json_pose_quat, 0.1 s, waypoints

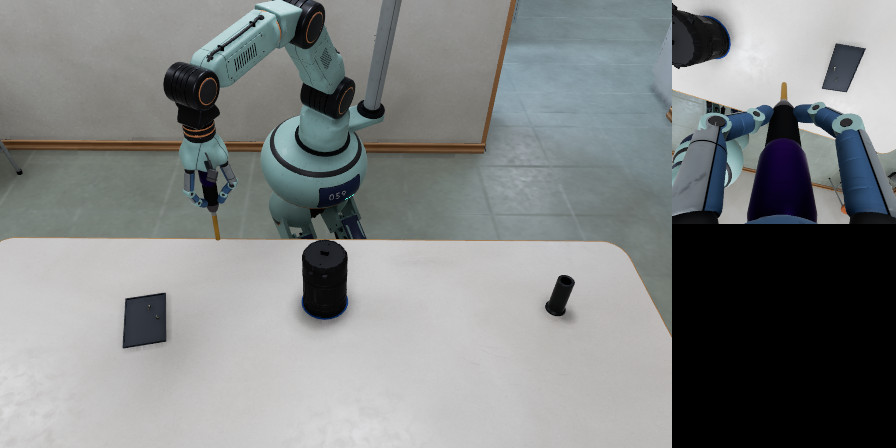R 279 -480 338, 0 0 -100, -66 -75 -1, 22, tips 0 -20 146, 17 9 146, -14 9 145. Base. Camera 1216 -776 1109, -63 41 -66, 53 85 1
{"arm": {"position": [0.279, -0.480, 0.338], "rotation": [0.003, -0.935, 0.354, -0.001], "gripper": 0.022, "thumb": [0.000, -0.020, 0.146], "index": [0.017, 0.009, 0.146], "middle": [-0.014, 0.009, 0.145]}, "base": [0.000, 0.000, 0.000]}

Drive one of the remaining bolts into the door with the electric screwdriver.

{"arm": {"position": [0.279, -0.480, 0.339], "rotation": [0.006, -0.935, 0.355, -0.002], "gripper": 0.024, "thumb": [0.001, 0.012, 0.126], "index": [-0.020, -0.015, 0.112], "middle": [0.021, -0.012, 0.113]}, "base": [-0.029, -0.049, 0.000]}
